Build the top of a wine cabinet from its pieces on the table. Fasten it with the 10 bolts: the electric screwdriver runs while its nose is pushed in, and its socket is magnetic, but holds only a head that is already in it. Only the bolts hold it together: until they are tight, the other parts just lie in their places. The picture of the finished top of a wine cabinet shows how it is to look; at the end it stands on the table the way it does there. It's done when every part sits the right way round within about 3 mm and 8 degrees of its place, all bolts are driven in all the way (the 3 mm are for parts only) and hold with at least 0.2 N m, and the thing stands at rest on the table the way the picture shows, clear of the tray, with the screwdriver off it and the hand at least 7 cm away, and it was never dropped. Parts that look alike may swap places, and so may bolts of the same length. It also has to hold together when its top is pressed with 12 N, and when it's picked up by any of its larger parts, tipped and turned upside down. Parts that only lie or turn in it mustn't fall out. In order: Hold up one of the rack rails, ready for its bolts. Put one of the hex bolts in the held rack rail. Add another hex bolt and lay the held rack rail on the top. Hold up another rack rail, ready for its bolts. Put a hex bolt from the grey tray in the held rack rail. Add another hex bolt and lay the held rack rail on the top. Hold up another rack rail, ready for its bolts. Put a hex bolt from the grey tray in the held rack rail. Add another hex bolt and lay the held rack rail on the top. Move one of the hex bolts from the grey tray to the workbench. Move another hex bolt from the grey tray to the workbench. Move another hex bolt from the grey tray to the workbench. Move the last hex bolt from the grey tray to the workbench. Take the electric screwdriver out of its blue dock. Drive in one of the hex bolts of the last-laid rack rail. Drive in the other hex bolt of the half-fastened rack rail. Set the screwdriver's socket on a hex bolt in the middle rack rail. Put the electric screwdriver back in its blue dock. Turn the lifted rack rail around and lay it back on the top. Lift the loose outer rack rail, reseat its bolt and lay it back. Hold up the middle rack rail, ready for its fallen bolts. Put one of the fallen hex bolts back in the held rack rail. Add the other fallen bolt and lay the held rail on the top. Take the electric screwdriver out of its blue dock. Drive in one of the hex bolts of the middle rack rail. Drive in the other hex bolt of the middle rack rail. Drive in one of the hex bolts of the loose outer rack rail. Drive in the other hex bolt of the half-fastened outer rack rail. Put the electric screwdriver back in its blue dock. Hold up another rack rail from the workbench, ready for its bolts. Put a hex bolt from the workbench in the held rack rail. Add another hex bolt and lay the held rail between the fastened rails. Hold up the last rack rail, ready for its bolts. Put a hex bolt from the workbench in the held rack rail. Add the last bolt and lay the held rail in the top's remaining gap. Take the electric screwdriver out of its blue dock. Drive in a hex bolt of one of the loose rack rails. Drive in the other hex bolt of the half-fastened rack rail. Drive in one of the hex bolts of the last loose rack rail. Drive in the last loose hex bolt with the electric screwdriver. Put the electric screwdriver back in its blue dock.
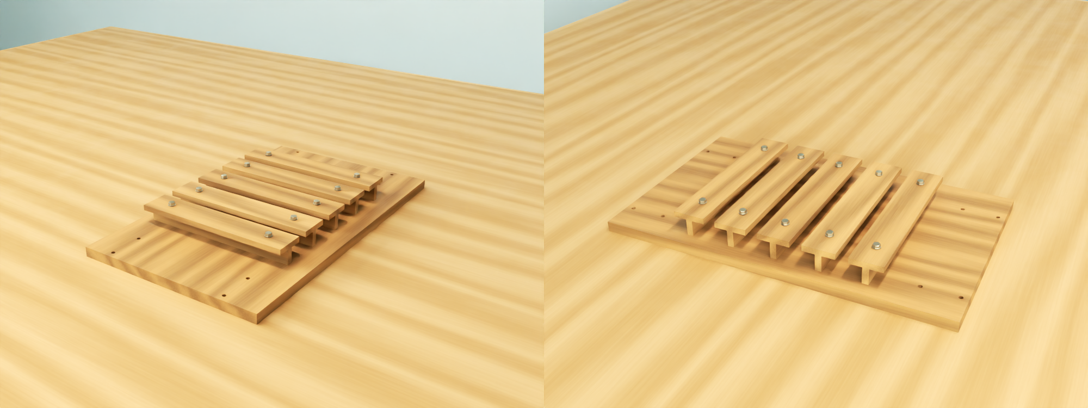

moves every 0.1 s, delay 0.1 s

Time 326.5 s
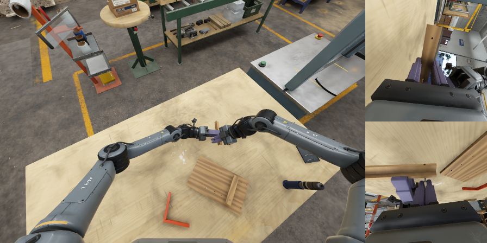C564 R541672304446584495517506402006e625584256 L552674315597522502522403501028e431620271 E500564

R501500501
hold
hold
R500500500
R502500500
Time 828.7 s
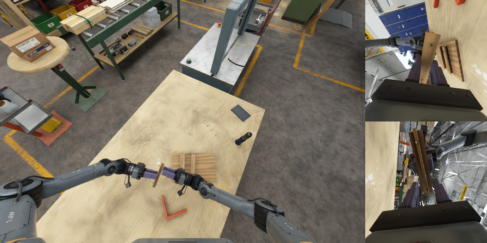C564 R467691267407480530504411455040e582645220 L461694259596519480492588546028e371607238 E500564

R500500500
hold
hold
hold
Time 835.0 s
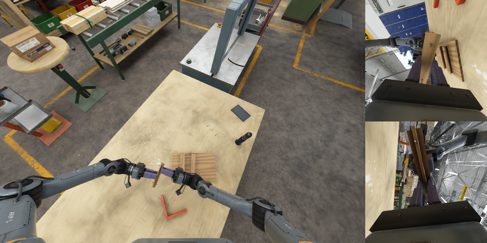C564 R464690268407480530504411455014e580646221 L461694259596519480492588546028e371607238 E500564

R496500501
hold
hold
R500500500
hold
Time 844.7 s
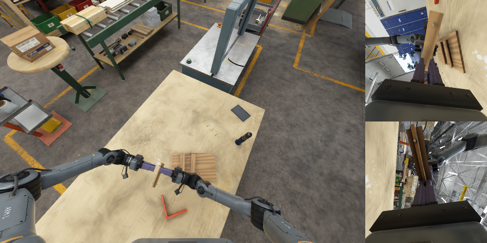C564 R463690268407480530504411455005e579646221 L458687270594521474493588546014e372602246 E500564

L506494512500503501500
L506496507
L505498503500501501500
hold
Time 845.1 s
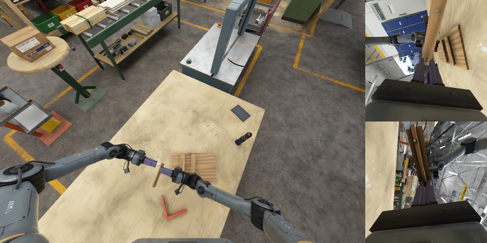C564 R463690268407480530504411455005e579646221 L461685274593523471493588546014e374601250 E500564

hold
L500500500
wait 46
L502500499
L504501498
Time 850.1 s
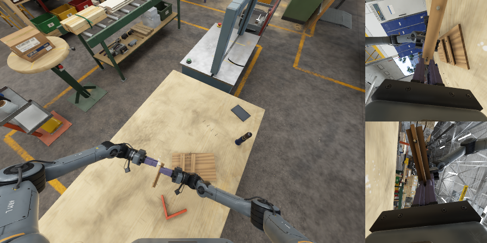C564 R463690268407480530504411455005e579646221 L461685274593523471493588547014e374601250 E500564

L507502498
L508502498
L507502498
L506502498
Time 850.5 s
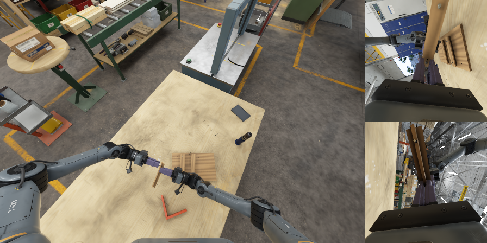C564 R463690268407480530504411455005e579646221 L465686273593523470493588547014e375603250 E500564

hold
hold
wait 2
L500500500500500500486
hold
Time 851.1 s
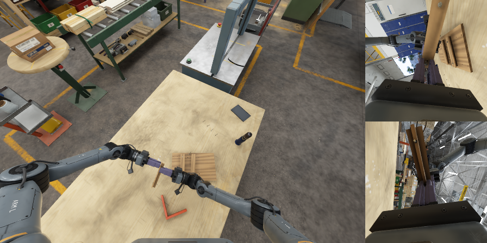C564 R463690268407480530504411455005e579646221 L465686273593523471493588547014e375603250 E500564

hold
hold
hold
hold
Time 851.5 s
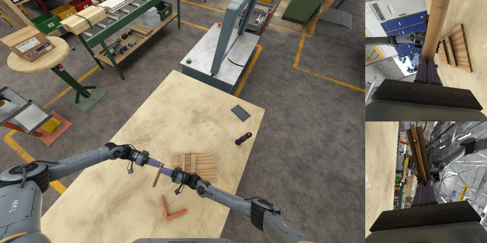C564 R463690268407480530504411455005e579646221 L465686273593523471493588547006e375603250 E500564

hold
hold
hold
hold
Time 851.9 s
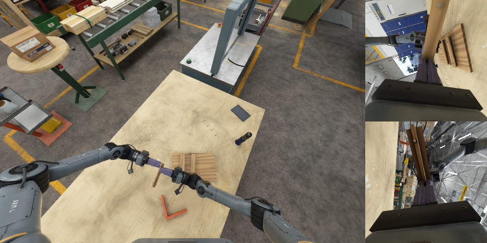C564 R463690268407480530504411454005e579646221 L465686273593523471493588546006e375603250 E500564

L499499500
L498499501500500500500
L496499502
L495499502
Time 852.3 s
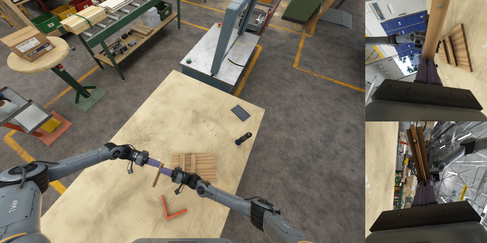C564 R462690268407480530504411454005e579646221 L465686273593523471493588546006e375603250 E500564

L494499502
L494499503
L494498503
hold
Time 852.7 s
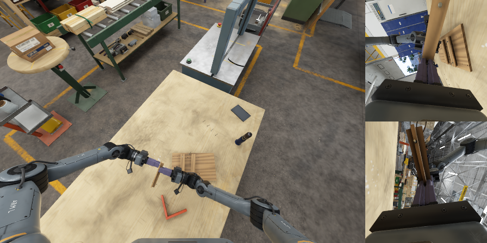C564 R462690268407480530505411454005e579646221 L464686273593523471493588546006e375603250 E500564

hold
hold
hold
hold
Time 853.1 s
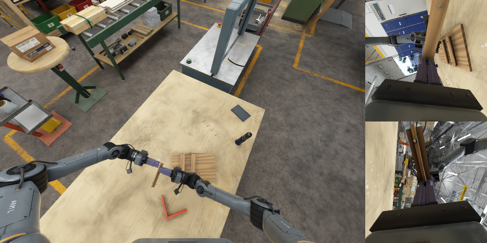C564 R462690268407480529505411454005e579646221 L464686273593523471493588546006e375602250 E500564

hold
hold
hold
hold
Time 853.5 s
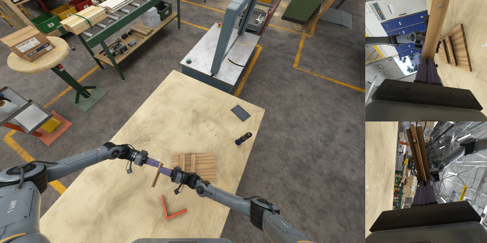C564 R462690268407480529505411454005e579646221 L464686273593523471493588546006e375602250 E500564

hold
L496500502
hold
hold
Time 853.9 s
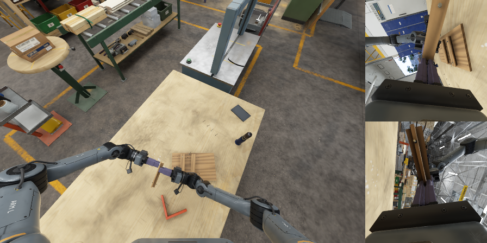C564 R462690268407480530505411454005e579646221 L464686273593523471493588546006e375603250 E500564

hold
hold
hold
hold
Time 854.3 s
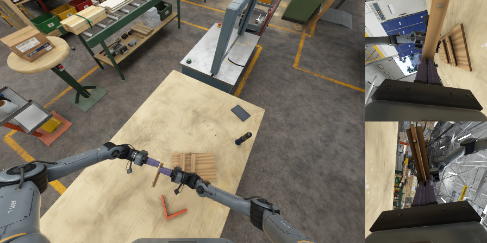C564 R462690268407480530505411454005e579646221 L464686273593523471493588546006e375603250 E500564

hold
hold
hold
hold
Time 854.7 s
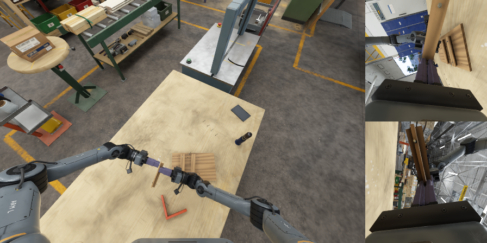C564 R462690268407480530505411454005e579646221 L464686273593523471493588546006e375602250 E500564

hold
hold
hold
hold
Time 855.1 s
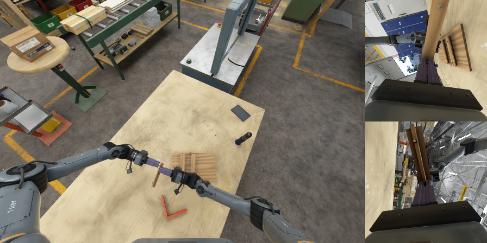C564 R462690268407480530505411454005e579646221 L464686273593523471493588546006e375602250 E500564

hold
hold
hold
hold
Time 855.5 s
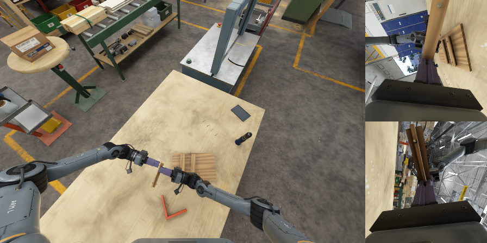C564 R462690268407480530505411454005e579646221 L464686273593523471493588546006e375602250 E500564

hold
hold
hold
hold
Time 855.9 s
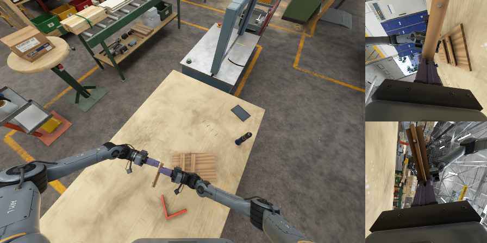C564 R462690268407480530505411454005e579646221 L464686273593523471493588546006e375602250 E500564

hold
hold
hold
hold
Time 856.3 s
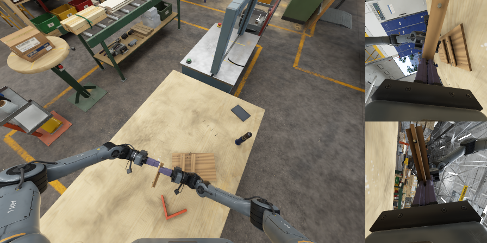C564 R462690268407480530505411454005e579646221 L464686273593523471493588546006e375602250 E500564

hold
hold
hold
hold
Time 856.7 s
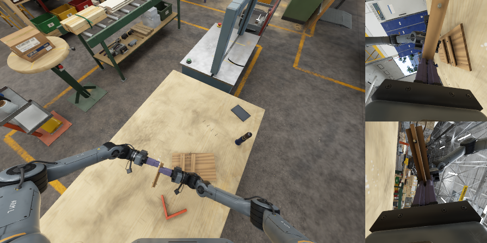C564 R462690268407480530505411454005e579646221 L464686273593523471493588546006e375602250 E500564

hold
hold
hold
hold
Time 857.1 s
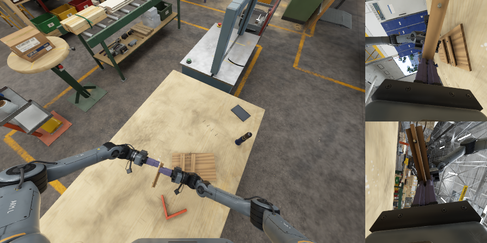C564 R462690268407480530505411454005e579646221 L464686273593523471493588546006e375602250 E500564

L500500500
L502501499
L502501499
hold
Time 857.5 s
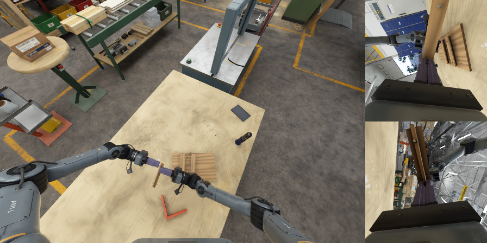C564 R463690268407480530504411454005e579646221 L464686273593523471492588546006e375603250 E500564

hold
hold
L501499500500500500514
L500500500500500500508
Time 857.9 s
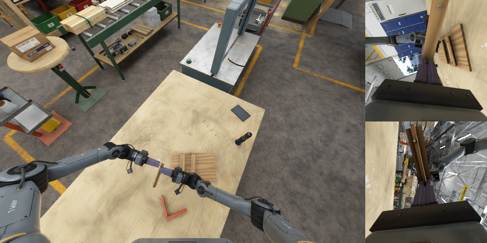C564 R463690268407480530504411454005e579646221 L464686273593523471492588547006e375603250 E500564

hold
L500500500
hold
hold
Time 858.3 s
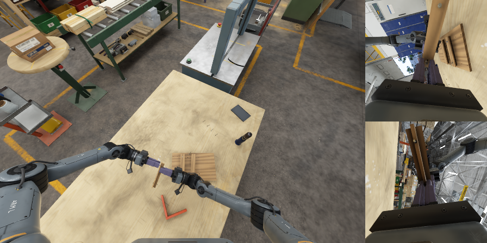C564 R463690268407480530504411455005e579646221 L464686273593523471492588547014e375603250 E500564

hold
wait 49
L501500499
L502501499
L502501499
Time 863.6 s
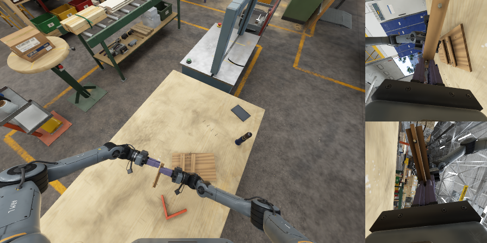C564 R463690268407480530504411455005e579646221 L465686273593523471492588546014e375603250 E500564

hold
L500500499
hold
hold
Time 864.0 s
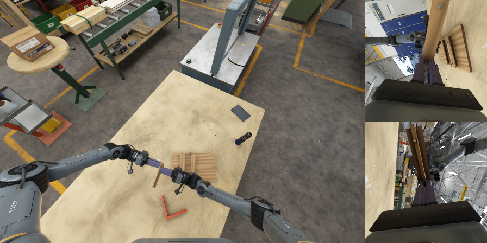C564 R463690268407480530504411455005e579646221 L465686272593523471492588546014e375603250 E500564

hold
L500500500500500500486
hold
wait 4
R500500500
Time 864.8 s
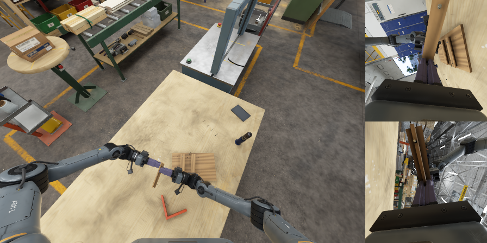C564 R463690268407480530504411454005e579646221 L465686272593523471492588546006e375603250 E500564

hold
hold
hold
hold
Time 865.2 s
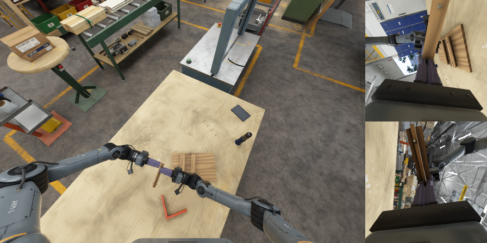C564 R463690268407480530504411455005e579646221 L465686272593523471492588546006e375603250 E500564

hold
L499499501
L496499502
L494499502
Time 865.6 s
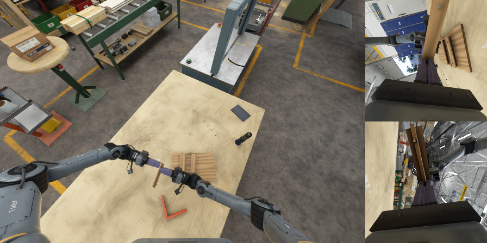C564 R463690268407480530504411454005e579646221 L465686273593523471493588546006e375603250 E500564

L492499503
L491498503
L490498504
L490499504
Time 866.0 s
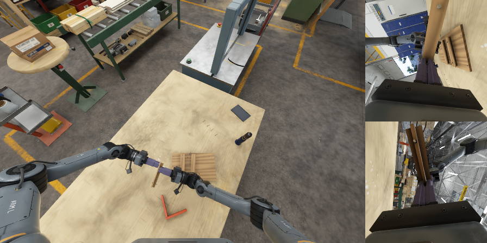C564 R461689268406480529505411454005e579646222 L463685273593523470493588546006e374602250 E500564

hold
hold
hold
hold
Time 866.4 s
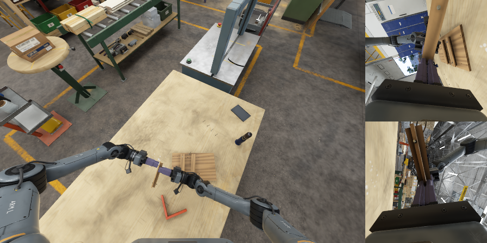C564 R461689268406480529505411454005e579646222 L463685273593523470493588546006e374602250 E500564

hold
hold
hold
hold
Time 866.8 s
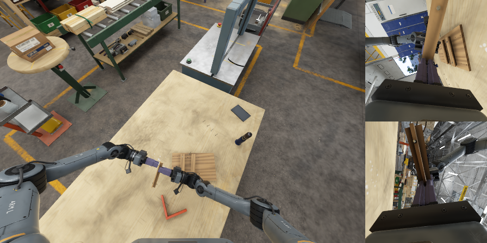C564 R461689268407480530505411454005e579646222 L463685273593523470493588546006e374602250 E500564

hold
hold
hold
hold
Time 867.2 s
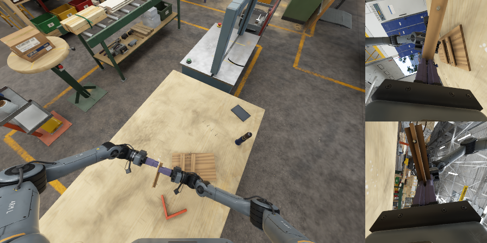C564 R462689268407480530505411454005e579646221 L463685273593523471493588546006e374602250 E500564

hold
hold
hold
hold
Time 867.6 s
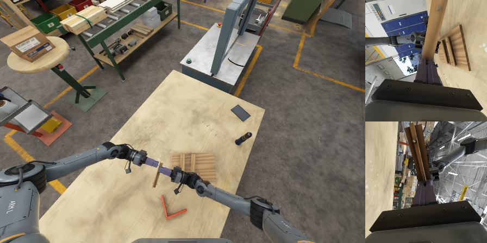C564 R462689268407480530505411454005e579646221 L462685273593523471493588546006e374602250 E500564

hold
hold
hold
hold
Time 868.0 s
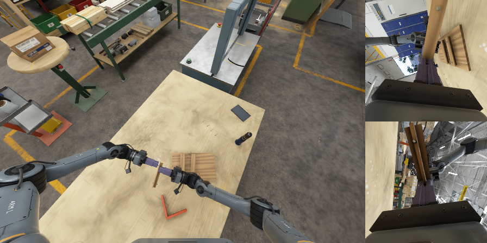C564 R462690268407480530505411454005e579646221 L462685273593523470493588546006e374602250 E500564

hold
hold
hold
hold
